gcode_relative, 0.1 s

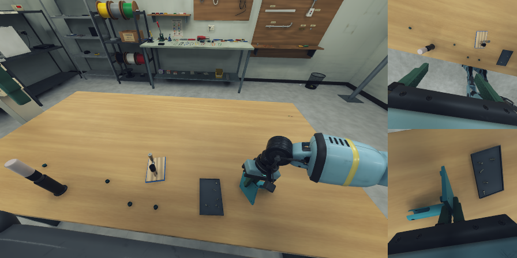R 423 -186 77, -10 18 -98, 0 98 18, 6. L 374 455 463, 0 0 -100, 0 -100 0, 110. Base. Camera 174 9 602, 72 8 -69, 11 -99 0

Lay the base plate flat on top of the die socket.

T1 G91 G1 X-5.1 Y2.0 Z0.9 A-0.4 B5.4 C-0.4 S0.4
